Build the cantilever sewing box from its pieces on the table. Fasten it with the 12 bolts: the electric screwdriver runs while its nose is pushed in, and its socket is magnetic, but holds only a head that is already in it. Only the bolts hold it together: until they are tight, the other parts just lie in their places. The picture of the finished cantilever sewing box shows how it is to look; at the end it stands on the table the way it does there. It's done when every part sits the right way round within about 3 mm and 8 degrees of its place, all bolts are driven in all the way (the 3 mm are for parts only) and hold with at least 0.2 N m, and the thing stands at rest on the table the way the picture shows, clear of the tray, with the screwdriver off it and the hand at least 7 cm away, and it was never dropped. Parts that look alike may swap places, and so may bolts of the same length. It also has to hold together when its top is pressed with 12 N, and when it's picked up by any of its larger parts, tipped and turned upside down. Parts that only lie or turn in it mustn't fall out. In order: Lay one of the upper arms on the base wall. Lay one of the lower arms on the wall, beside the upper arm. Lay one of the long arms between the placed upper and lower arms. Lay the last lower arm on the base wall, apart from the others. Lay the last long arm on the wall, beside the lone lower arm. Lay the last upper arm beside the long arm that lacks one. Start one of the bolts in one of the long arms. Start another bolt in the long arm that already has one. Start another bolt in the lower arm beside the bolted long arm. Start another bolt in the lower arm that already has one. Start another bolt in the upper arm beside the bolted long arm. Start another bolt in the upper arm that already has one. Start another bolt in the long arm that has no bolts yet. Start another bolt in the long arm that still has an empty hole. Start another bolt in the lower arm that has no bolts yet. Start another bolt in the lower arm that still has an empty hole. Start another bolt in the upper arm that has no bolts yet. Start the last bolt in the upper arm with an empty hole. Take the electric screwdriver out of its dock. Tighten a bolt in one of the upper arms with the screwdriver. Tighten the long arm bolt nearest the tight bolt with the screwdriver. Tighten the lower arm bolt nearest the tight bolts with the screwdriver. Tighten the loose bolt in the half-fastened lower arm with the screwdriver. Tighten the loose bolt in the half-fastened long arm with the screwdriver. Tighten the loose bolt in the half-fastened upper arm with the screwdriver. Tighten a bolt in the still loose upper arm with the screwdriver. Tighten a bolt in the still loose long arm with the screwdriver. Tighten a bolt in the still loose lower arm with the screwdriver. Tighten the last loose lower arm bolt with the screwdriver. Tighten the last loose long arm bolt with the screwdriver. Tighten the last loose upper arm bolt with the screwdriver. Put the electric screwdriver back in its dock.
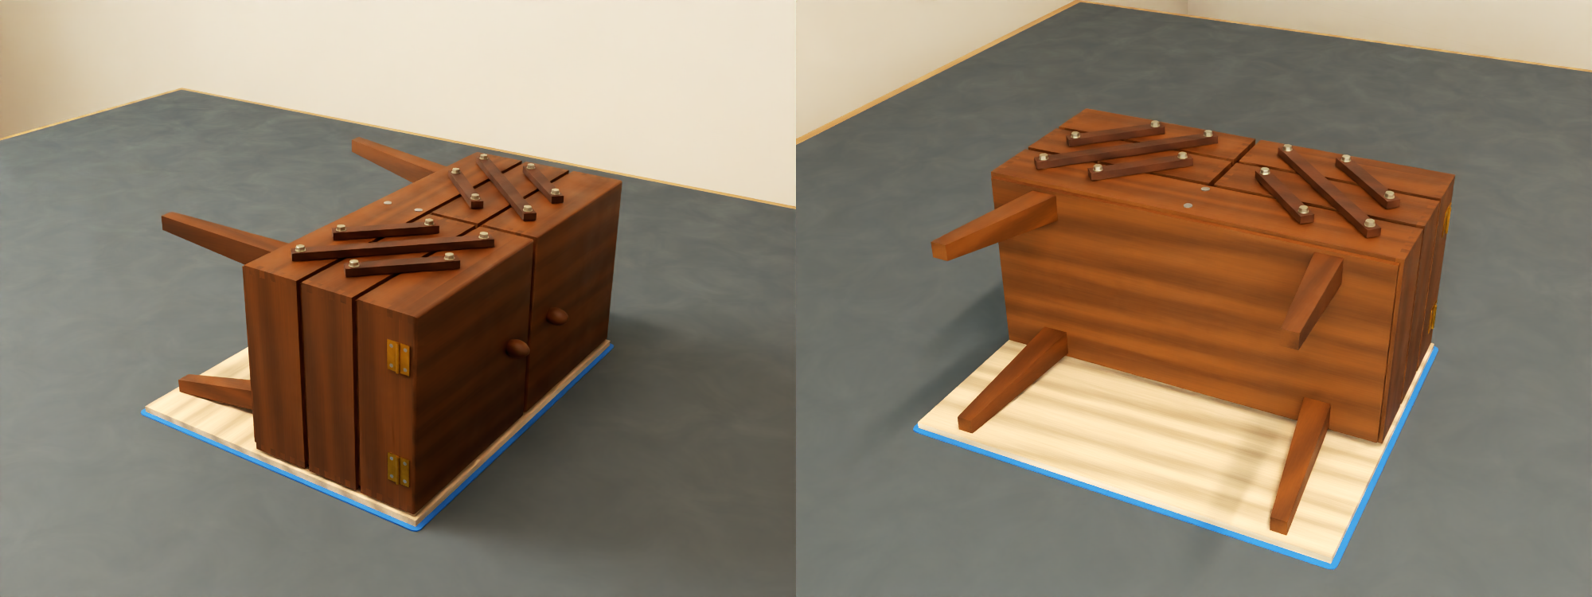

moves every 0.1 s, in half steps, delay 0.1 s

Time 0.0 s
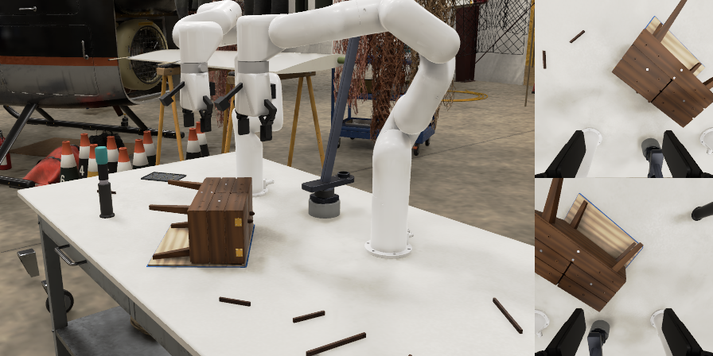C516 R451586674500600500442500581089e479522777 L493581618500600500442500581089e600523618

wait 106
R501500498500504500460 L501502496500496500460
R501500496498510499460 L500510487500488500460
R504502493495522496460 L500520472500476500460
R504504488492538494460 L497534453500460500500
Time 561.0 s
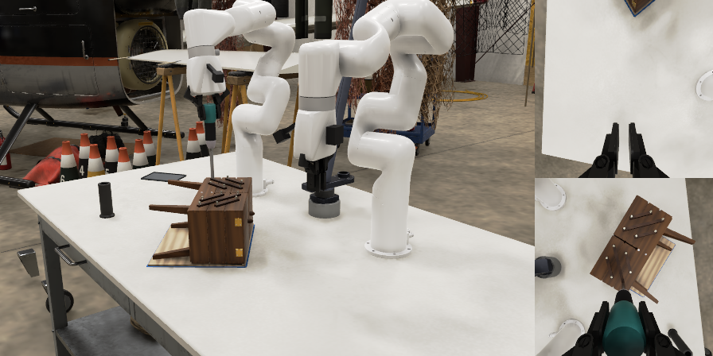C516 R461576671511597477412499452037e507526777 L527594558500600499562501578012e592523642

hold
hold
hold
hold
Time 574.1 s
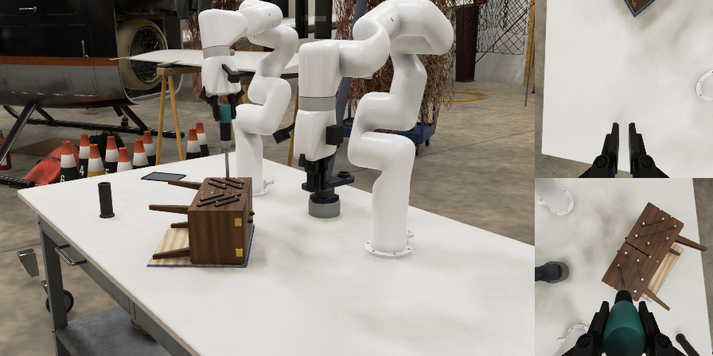C516 R471576671512597477412499452037e510528780 L527594558500600499562501578012e592523642

R500482503
R503478500
R510472490
R524484471
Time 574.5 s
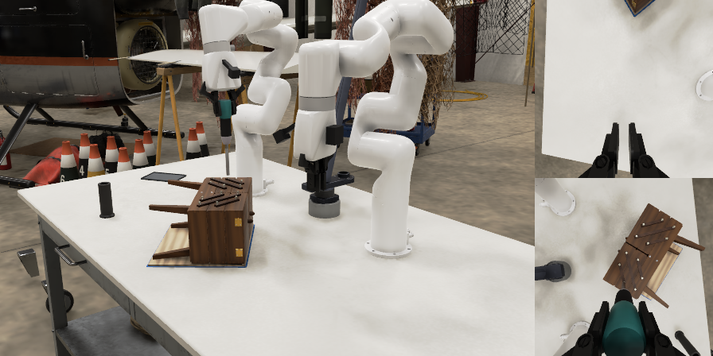C516 R472573671512597479412500453037e510527780 L527594558500600499562501578012e592523642

R536492452502500501500
R540496450
R538498456
R526496465
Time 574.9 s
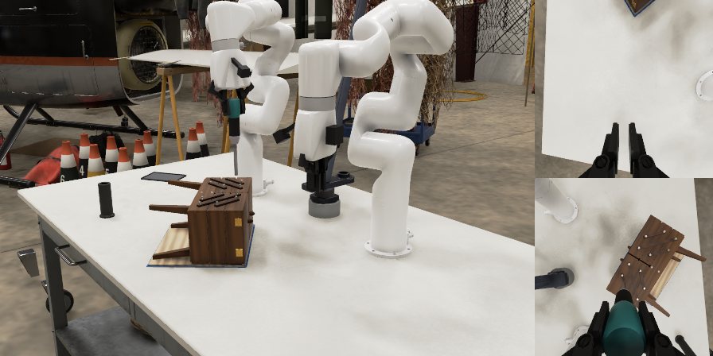C516 R479572662511597480412500453037e507525775 L527594558500600499562501578012e592523643

R520496472
R511496483500500500500
R508498491
hold
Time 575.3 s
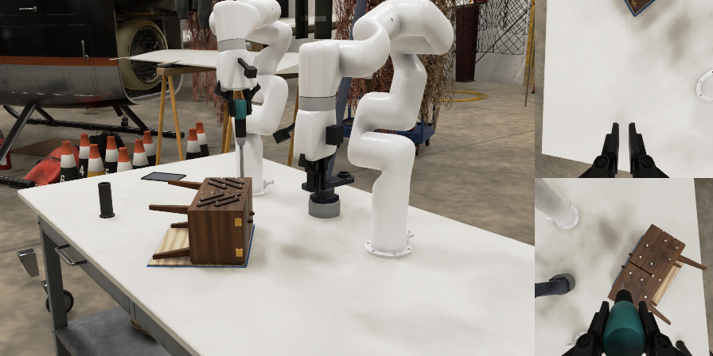C516 R483571657511597480412500452037e505524771 L527594558500600499562501578012e592523643

hold
hold
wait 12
R499500504
R495504509
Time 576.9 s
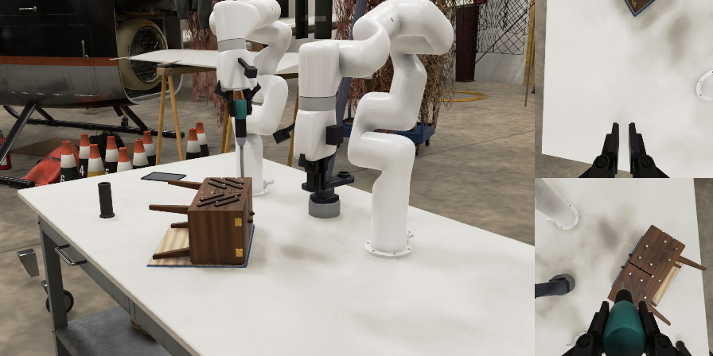C516 R483571656511597480412500452037e504524771 L527594558500600499562501578012e592523642

R494504511
R495504509
R499504504
R500508503
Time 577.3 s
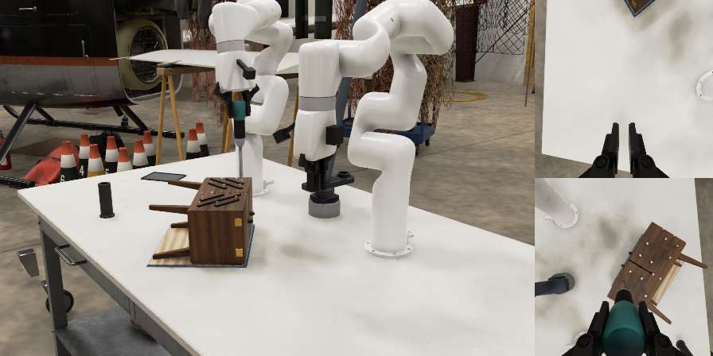C516 R482572658511597480412500452037e505524772 L527594558500600499562501578012e592523642

R500508500
R502506501
R500508503
R502514504
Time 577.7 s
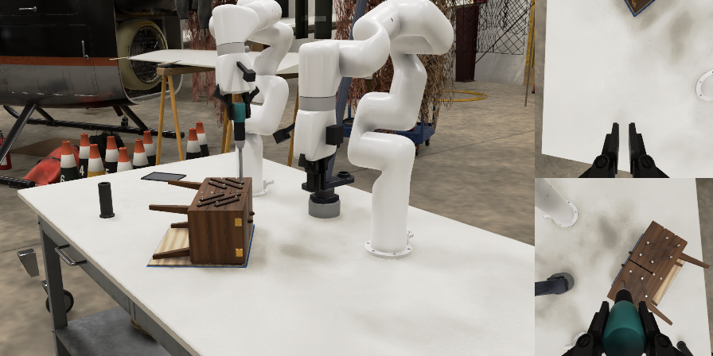C516 R482574658511597480412500452037e506524773 L527594558500600499562501578012e592523642

R500518503
R499520504
R499524504
R500522503
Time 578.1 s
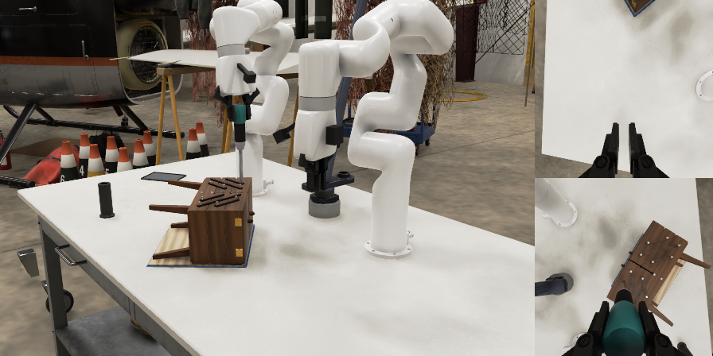C516 R482575659511597479412500452037e506525773 L527594558500600499562501578012e592523642

hold
hold
hold
R500522503
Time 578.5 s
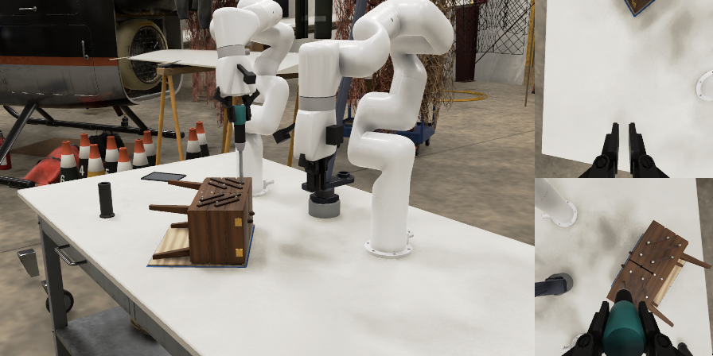C516 R482576659511597479412500452037e506525773 L527594558500600499562501578012e592523642

hold
hold
hold
R500522503
